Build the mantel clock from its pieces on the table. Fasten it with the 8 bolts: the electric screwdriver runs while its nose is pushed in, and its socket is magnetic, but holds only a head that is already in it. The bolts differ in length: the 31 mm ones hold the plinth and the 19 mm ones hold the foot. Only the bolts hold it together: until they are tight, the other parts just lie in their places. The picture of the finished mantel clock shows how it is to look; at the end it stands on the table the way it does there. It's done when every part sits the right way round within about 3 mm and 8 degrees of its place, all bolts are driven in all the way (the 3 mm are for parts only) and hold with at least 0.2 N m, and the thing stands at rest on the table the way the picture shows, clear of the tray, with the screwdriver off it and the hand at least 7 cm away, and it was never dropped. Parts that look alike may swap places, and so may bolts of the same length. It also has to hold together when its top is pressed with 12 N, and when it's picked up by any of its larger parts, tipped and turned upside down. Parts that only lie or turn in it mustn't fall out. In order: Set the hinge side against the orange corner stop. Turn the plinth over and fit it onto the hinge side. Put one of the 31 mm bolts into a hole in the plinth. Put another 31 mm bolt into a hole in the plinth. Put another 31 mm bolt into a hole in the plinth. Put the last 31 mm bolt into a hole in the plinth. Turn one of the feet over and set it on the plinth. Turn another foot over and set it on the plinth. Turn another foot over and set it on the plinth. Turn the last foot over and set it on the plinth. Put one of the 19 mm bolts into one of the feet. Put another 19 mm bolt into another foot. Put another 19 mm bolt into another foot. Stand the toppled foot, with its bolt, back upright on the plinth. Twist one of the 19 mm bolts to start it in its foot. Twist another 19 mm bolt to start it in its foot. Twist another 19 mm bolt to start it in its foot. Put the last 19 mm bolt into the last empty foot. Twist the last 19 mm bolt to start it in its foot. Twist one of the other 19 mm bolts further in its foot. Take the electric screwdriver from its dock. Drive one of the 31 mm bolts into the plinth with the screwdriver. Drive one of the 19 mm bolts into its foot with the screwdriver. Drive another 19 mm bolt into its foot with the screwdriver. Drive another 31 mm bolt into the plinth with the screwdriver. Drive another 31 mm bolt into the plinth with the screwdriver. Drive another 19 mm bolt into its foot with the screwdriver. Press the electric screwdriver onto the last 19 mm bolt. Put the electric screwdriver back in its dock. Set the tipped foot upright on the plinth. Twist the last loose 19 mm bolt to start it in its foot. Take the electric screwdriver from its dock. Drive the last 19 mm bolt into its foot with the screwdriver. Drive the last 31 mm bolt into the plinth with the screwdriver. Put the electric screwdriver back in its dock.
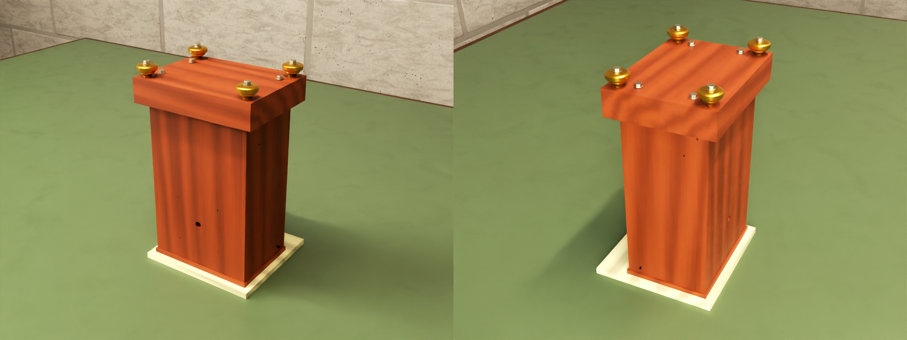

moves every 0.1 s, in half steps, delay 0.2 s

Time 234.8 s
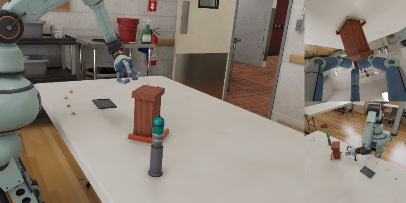C516 R481575580540553425573432491015t500485633i513508633m487508633e421471590

R468526547530518498500
R468526547532520497500
R468526547532522499500
R469526548531522502500
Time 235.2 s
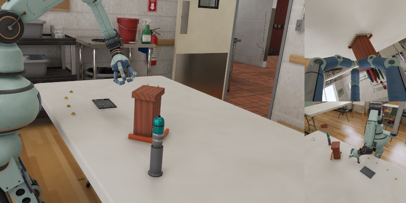C516 R474581591532569434568435465015t500485633i513508633m487508633e418470591

R470526548529522501500
R470526548529524501500
R470526548527524502500
R469526548527524502500
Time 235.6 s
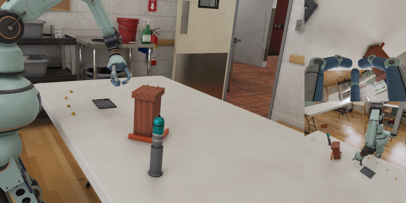C516 R467587603522582447559446441015t500485633i513508633m487508633e417469592

R467528549527526502500
R467526549525528502500
R468526551526528504500
R467528549526528504500
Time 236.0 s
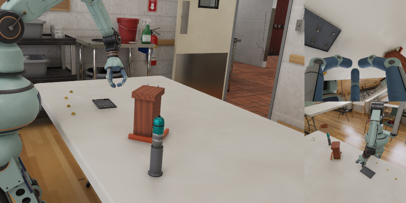C516 R460593614513591461546460421015t500485633i513508633m487508633e416471594

R467530545523528503500
R468532547521528504500
R469532550521528504500
R471530549521530504500
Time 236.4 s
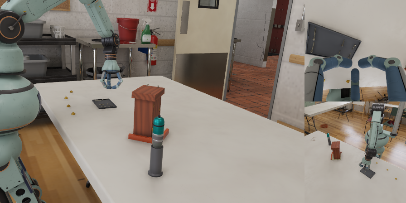C516 R452600625504597476527476407015t500485633i513508633m487508633e416473596

R469526548519530505500
R470524546517528504500
R471528539515524504500
R478530529512520503500
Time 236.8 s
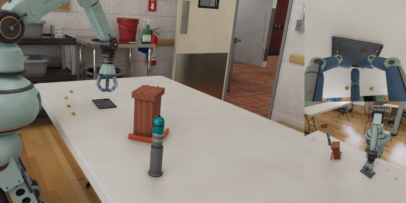C516 R445606637497599490506490401015t500485633i513508633m487507633e415476599

R489532516
R495532504504504500500
R498520501
hold
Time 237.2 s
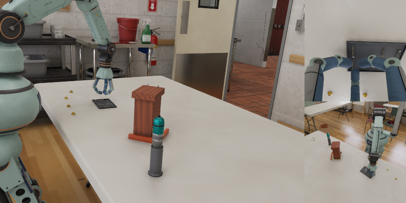C516 R441613642495600497494496400015t500485633i513508633m487508633e416481601

hold
hold
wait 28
R497504499504500498500
R497510499508500494500
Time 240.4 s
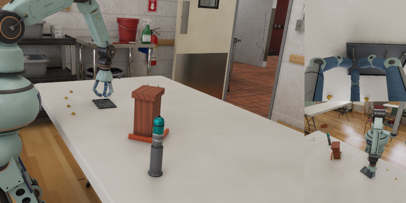C516 R441614642495600498494498400015t500485633i513508633m487508633e416481601

R497514499510500493500
R496518500508500494500
R497518499507500495500
R499516498
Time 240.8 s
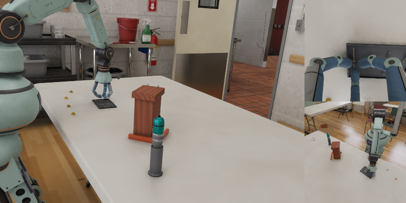C516 R441617642499600503494503400015t500485633i513508633m487508633e416481601

R503512497500492500500
R505508491500484500500
R506504489500482500500
R506502489500482500500
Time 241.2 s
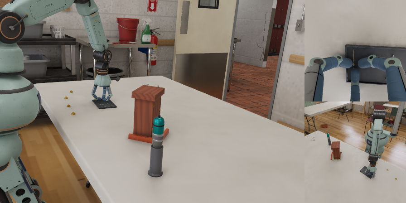C516 R441620641500600505498505400014t500485633i513508633m487507632e417482602

R504500494500488500500
hold
R498500505
R498502510
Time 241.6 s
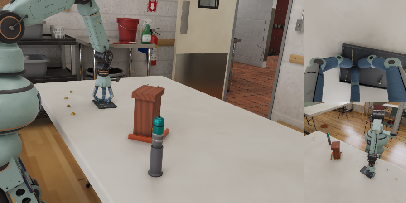C516 R442620640499600505509505401015t500485633i513508633m487507633e417482601

R499504507
hold
Ri501500500
hold
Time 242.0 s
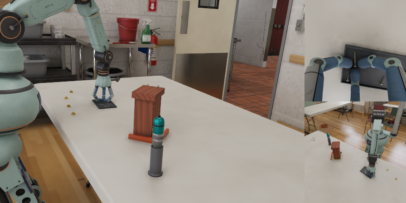C516 R441621641499600505509505401014t500485632i513508633m487507633e417483601

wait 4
Rt500499501
Rt500504500i496498500m504498500
hold
Rt500505500m504498500
Rt500504500i496498500m504498500
Rt500504500i496498500m504498500
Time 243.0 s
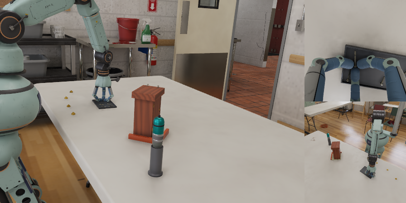C516 R441621641499600505509505401007t500489632i510506632m490506632e417483601

R501500502t500504500i496498500m504498500
Rt500500499i500500499m501500499
Rt500502498i497498497m503498497
R500502500t500503497i494497495m506496495
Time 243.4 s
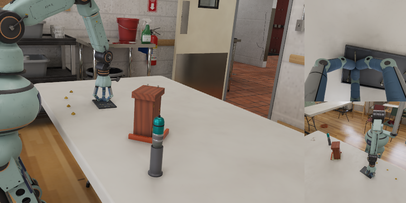C516 R441620641499600505509505401001t500492633i508505633m492505633e417483602

Rt500504497m506496495
Ri494497496
hold
Rt500504498m506497496
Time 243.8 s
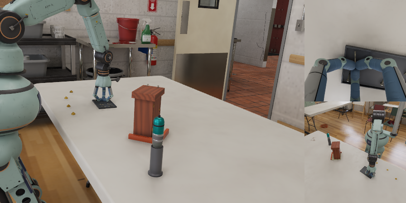C516 R441621641499600505509505401001t500492632i507504632m493504632e417483602

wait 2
R498498501
R498494501
R500488500
R500482500
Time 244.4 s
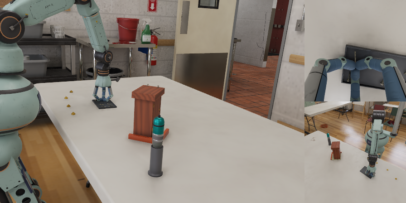C516 R441620641499600505509505401000t500492632i507505632m493504632e417483601

R500480500
R500484500
R500492500
hold
